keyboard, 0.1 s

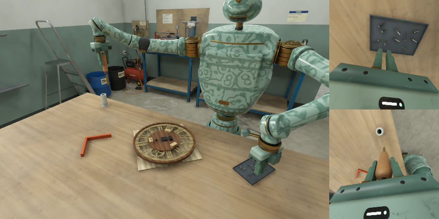R -377 256 1071, 0 100 0, 63 0 78, 35. L 360 536 466, 0 100 -1, 91 0 41, 12. Base. Camera 578, -1 49 87, 100 1 0

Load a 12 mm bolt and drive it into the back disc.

R> x10 L> f1 w1
